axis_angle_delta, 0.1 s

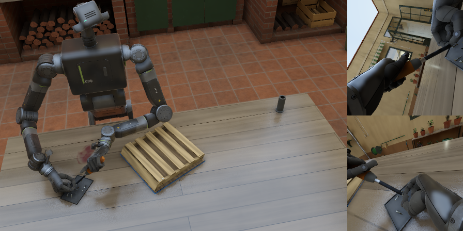R 444 -172 28, 1 82 -57, 100 -1 0, 0, tips 17 41 106, 19 53 108, 7 45 63, -10 43 56, -22 42 51. L 489 -49 124, 84 10 -53, -45 67 -59, 0, tips 65 -96 78, 21 -31 76, 6 -28 63, -11 -27 59, -28 -41 71. Base. Camera 1534 163 1415, -72 10 -68, 18 98 -4

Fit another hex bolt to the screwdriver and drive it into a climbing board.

right position: 0.0 0.0 0.0; rotation: -0.89 -0.27 0.37 0.1; thumb: 0.2 0.6 -0.4; index: 0.1 -0.5 -0.4; middle: 0.0 0.0 0.0; ring: 0.0 0.0 0.0; little: 0.0 0.0 0.0
left position: 0.0 -0.1 0.1; rotation: -0.02 -0.65 -0.76 1.0; thumb: -0.1 0.1 0.2; index: 0.1 0.0 -0.4; middle: 0.0 -0.3 -0.4; ring: 0.0 -0.2 -0.4; little: 0.0 -0.1 -0.1
